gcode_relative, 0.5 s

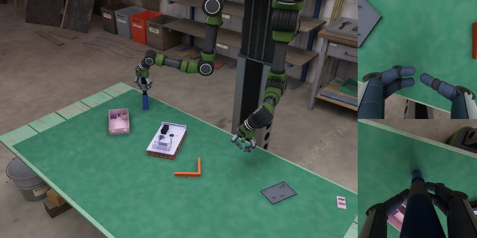R 323 -575 160, -3 2 -100, -35 94 3, 26, tips 0 -21 144, 12 23 146, -12 20 146. L 404 258 133, 0 -1 -100, 34 -94 1, 8, tips 0 13 130, 12 -12 131, -12 -12 131. Base. Camera 1633 964 1231, -61 -57 -55, -68 73 -1

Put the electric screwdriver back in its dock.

T1 G91 G1 X0.4 Y0.4 Z-3.9 A0.0 B0.0 C0.0 S10.4
